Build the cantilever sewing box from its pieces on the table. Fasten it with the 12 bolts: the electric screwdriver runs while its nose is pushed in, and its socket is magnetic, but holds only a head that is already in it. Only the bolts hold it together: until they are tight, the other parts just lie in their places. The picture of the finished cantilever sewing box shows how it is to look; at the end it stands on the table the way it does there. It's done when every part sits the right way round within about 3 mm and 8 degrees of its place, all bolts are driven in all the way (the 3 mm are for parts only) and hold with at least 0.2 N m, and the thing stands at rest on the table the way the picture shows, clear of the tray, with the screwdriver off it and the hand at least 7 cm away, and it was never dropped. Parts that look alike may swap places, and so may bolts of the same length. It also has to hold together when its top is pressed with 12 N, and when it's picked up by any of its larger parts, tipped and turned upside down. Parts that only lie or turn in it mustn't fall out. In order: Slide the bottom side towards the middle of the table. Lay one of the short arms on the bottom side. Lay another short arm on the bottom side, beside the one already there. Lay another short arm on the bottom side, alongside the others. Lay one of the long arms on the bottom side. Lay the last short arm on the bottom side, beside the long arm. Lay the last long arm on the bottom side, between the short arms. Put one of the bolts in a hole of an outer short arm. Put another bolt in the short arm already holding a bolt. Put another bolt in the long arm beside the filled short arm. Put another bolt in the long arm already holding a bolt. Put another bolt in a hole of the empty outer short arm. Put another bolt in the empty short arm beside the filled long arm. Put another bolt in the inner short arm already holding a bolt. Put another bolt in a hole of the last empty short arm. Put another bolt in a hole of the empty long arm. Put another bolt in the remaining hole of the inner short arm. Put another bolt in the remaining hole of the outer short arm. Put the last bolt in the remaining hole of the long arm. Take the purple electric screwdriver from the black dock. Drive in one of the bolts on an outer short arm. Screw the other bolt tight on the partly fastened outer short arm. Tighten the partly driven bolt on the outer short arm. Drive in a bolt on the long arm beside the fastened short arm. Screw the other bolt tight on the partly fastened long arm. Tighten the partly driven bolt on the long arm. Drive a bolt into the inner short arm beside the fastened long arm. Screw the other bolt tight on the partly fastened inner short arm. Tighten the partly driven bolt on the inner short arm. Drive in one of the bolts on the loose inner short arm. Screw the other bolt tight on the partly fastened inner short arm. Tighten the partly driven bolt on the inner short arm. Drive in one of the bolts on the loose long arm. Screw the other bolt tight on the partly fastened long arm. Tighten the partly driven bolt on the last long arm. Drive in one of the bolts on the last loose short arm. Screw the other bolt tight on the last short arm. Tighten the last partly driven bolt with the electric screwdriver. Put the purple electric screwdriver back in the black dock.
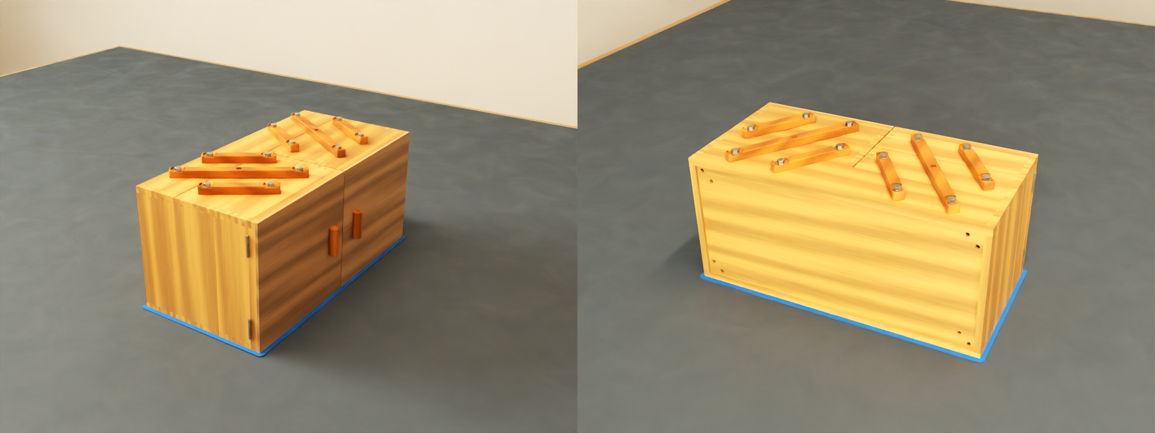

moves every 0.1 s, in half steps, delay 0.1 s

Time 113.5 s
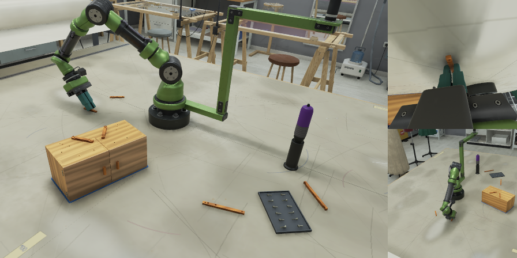C531 R405645529552582477540500591008e426545516

R498482494500502502500
R499466486502506504500
R500456466504514510500
R503456446507524516500
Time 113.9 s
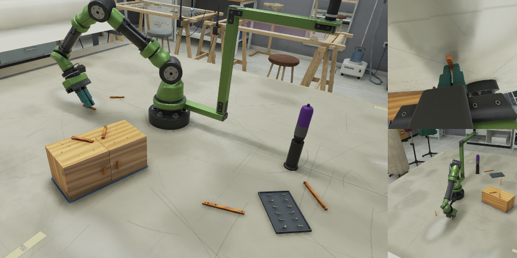C531 R404640526549584476543500590008e428542516

R505462432511530517500
R502470426513532519500
R500474424515532519500
R500474426515534517500
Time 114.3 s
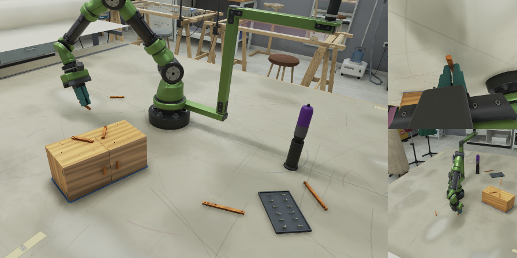C531 R405633512531591475562501579008e442531509

R500472426517534517500
R500472426517534517500
R506474426517534515500
R512476425517536511500
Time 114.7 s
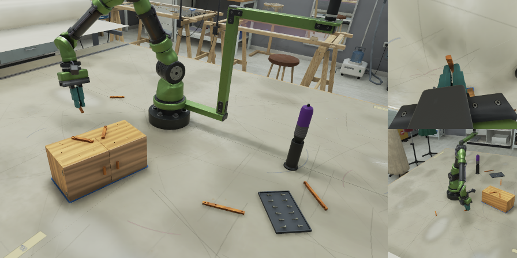C531 R405627496514597481579501561008e457523504

R516476427516536509500
R520474427516536507500
R524474429516536507500
R529474430514536505500
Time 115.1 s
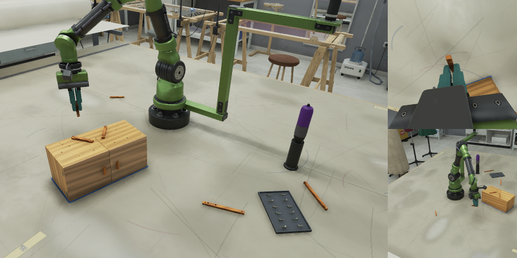C531 R409621480504600491592500539008e468520502

R531472432512538503500
R533472434512538501500
R535474436512536501500
R539478436510536501500
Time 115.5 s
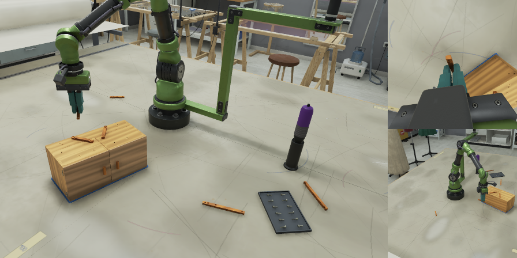C531 R416615466500600500599500513008e474519499

R543478436510536499500
R545476436508536500500
R547476438508534498500
R551476439508534498500
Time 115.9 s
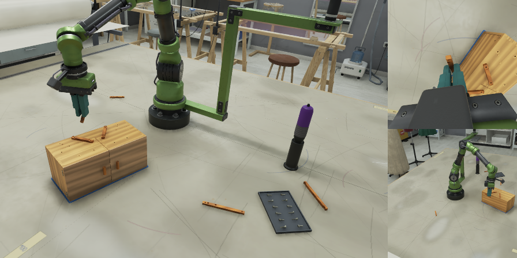C531 R425610452501600507599500487008e478520495

R553474445512534497500
R556472451514534495500
R558472455516534493500
R560472457516534491500
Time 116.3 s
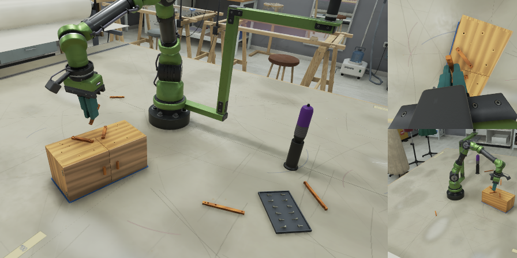C531 R437605440506599515593500462008e481523488

R560474459517534489500
R560476461517532487500
R560478463519532487500
R560478465519532485500
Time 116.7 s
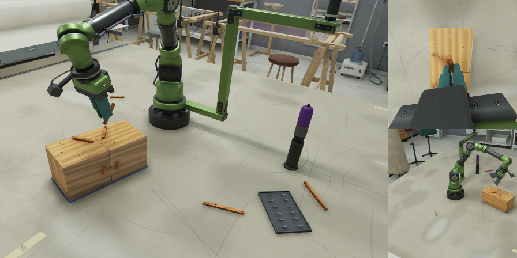C531 R450599432519595525581499441008e483527480

R564478467519532481500
R564478469519530479500
R567478473519530477500
R569478474517530477500
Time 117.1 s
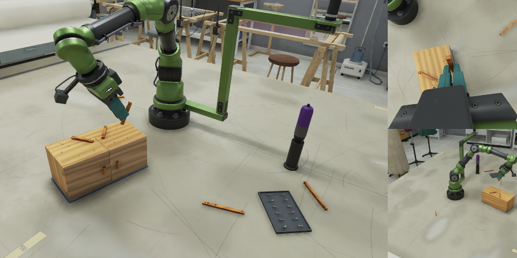C531 R463594425538587532565499424008e482532472

R569478476517530475500
R569478476517530473500
R567480479515530471500
R565480481513530471500
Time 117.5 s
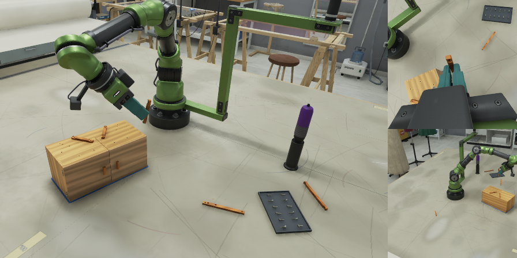C531 R478589420560574531546499411008e482535469

R567482481512530469500
R567482481510528469500
R567482481508526470500
R565480485507524472500
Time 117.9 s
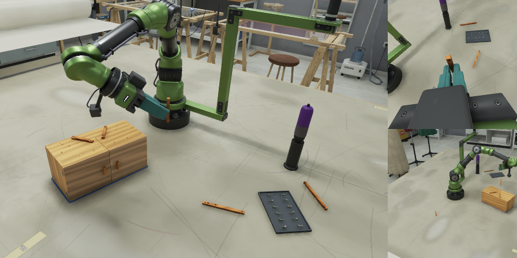C531 R493585416580556522526499404008e485536468

R552484489505520478500
R534488494501514484500
R516494497499508490500
hold
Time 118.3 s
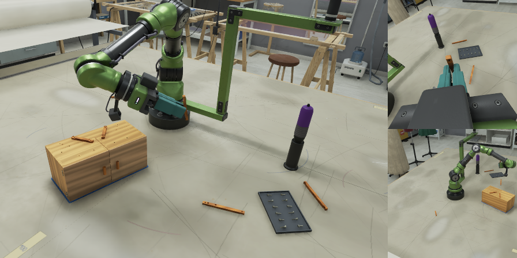C531 R502582414590542512514499401008e491535469

R500500500502500500500
hold
hold
hold
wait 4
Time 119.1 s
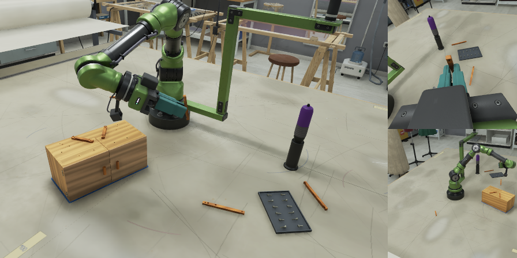C531 R502582414590542512513500401008e491535469

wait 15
R498500502498494502500
R494502506498484506500
R489506511497472512500
R485510515495458518500
R481508519491448522500
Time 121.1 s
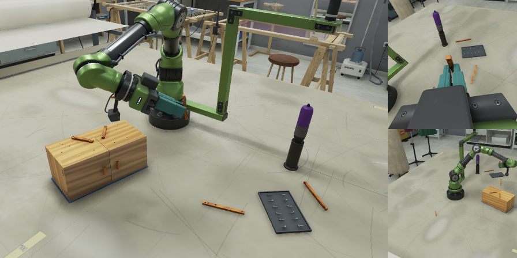C531 R501583415586546521524499403008e488535468

R479508519489444523500
R479508519487444523500
R479508519485444521500
R481508519481442519500
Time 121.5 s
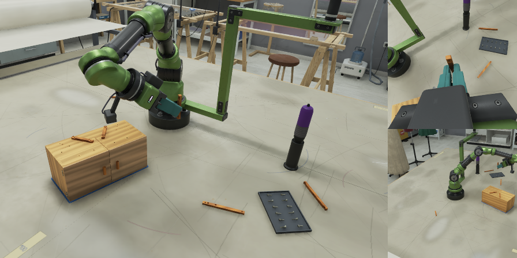C531 R497585419563561547560499420008e480538466

R483510519481442517500
R483510521479442515500
R483510521479442511500
R485510521476442509500
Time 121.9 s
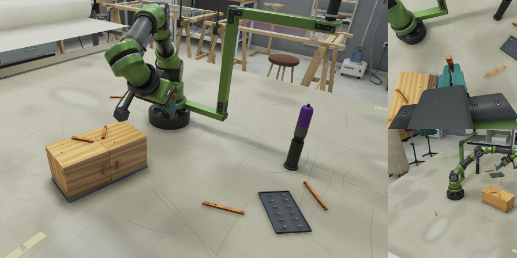C531 R493587423532575557588499452008e479537467

R487510521476442507500
R487508519476442505500
R485508519476442501500
R485508519476442497500
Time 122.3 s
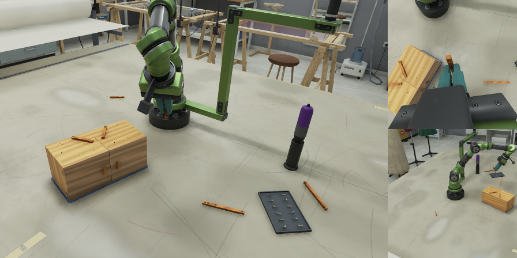C531 R490589427504586551600499494008e484530475

R485508519476444495500
R487510519476442493500
R485510519478442491500
R485508519479442489500
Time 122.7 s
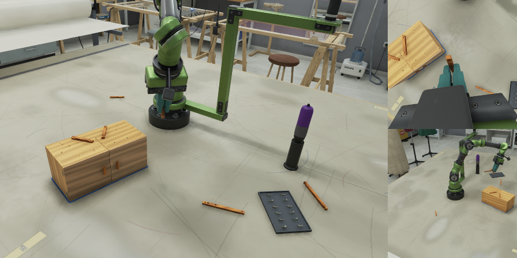C531 R487591431488594532593499536008e485522489

R485508519481442487500
R485508519483442485500
R483510519483440483500
R483510519485440483500
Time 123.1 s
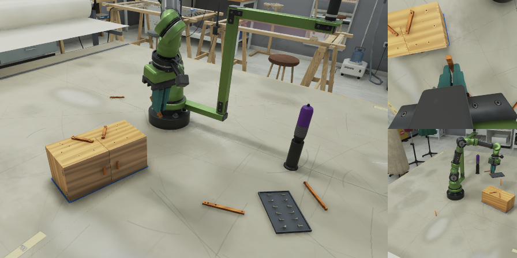C531 R484593435488598513569499572008e485517503

R481510517489440481500
R481510515493440480500
R483510515495440480500
R483508515497440480500
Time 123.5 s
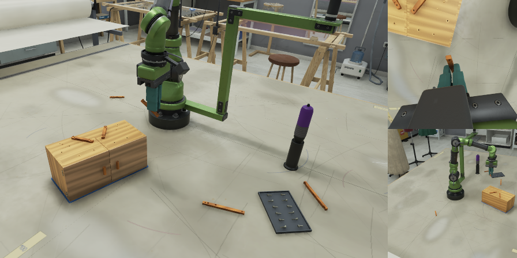C531 R480595439499600500531500595008e486516513

R481506515499440478500
R481508513501438478500
R479510511503438480500
R478512507505438482500
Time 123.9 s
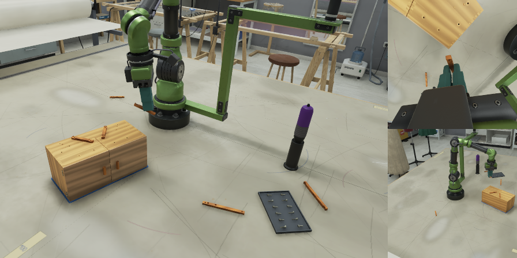C531 R476597442514599502487500599008e485516513

R480512505507438484500
R478510503509438484500
R478510503511438485500
R478510503511436487500
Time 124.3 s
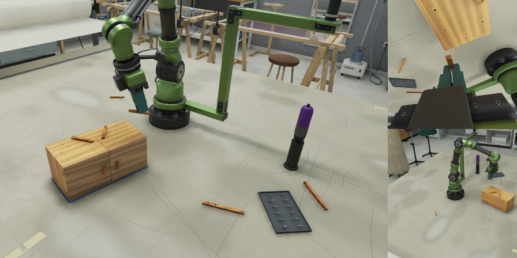C531 R471599443523596515445500583008e480517504

R480510503513436487500
R482508503513444489500
R486508503512458493500
R488506501508466496500
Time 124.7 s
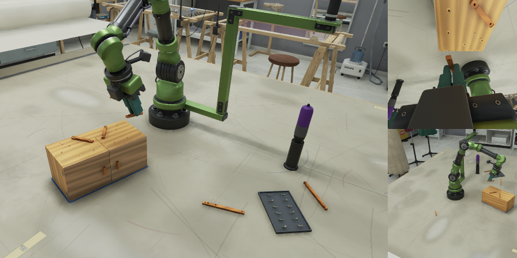C531 R467601444521592534414500551008e476521494

R488506501508468498500
R488506501508468498500
R490508501508470498500
R490508499508470498500
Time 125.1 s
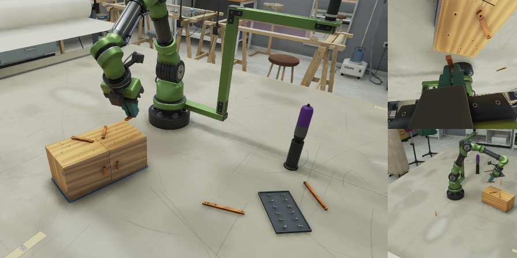C531 R464602444513589544404500529008e474523489

R490508499510470499500
R488516499510464499500
R486532497512456499500
R486542495512462501500
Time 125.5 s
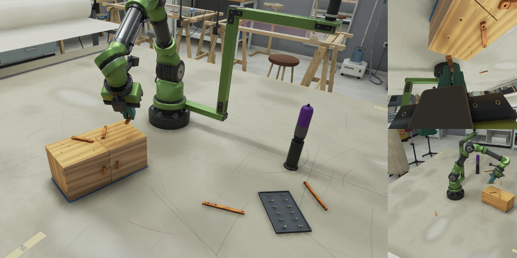C531 R462606444501585553400500501008e473526483

R492544496508478502500
R498532498502490500500
R500516500
hold
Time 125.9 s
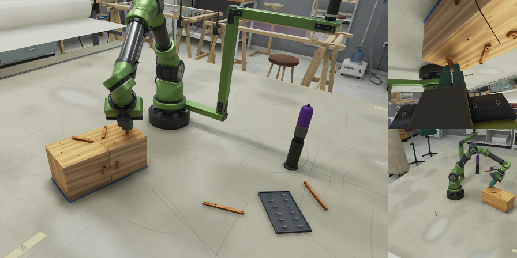C531 R460613443492582557401500486008e473529479

hold
hold
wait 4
R498504500
R498506502
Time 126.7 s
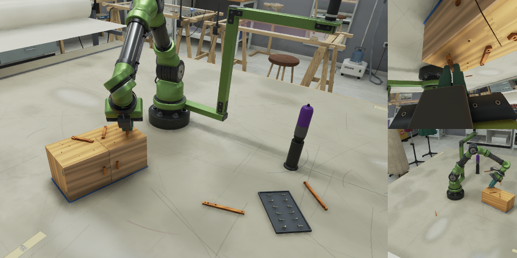C531 R460614443492582556401500486008e473529479

R498506502
R498504502
hold
R500502500
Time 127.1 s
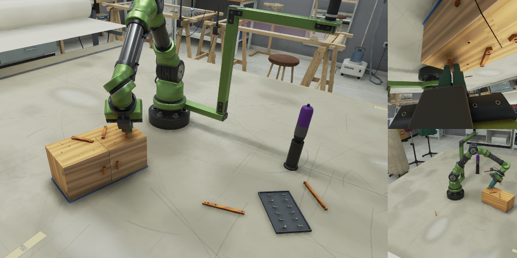C531 R460615444492582556401500486008e473529478

R500504500
hold
R500502500
R500502500
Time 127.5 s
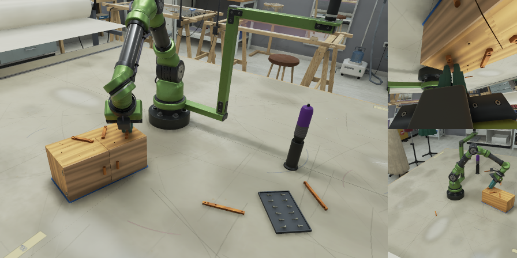C531 R460615444492582556401500486008e473529478

hold
R500502502
hold
R500502500500502500500
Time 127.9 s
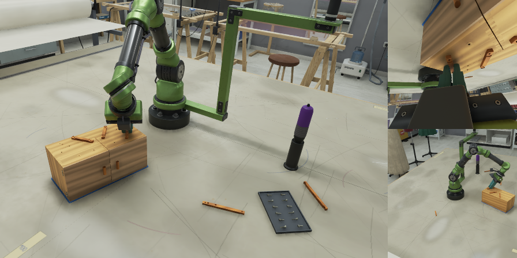C531 R460616444492582556401500486008e472529478

hold
R500502500
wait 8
R500502500500500500511
hold
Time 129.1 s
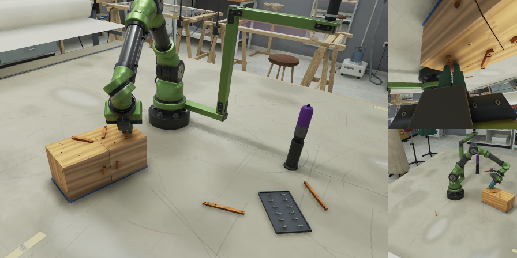C531 R460616444492582556401500487008e472529478

hold
hold
hold
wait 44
R502496500500498500505
